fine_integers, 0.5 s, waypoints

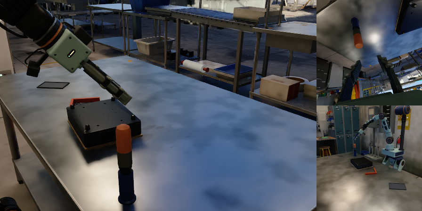R 395 -430 298, 68 -7 -73, 16 99 6, 60. Base. Camera 84 -1020 532, 55 75 -38, 81 -59 -1
39511,-43018,29764,2169,23818,-79,6004,0,0,0

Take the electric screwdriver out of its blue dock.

39193,-44933,27851,3695,29195,-167,6002,0,12,0
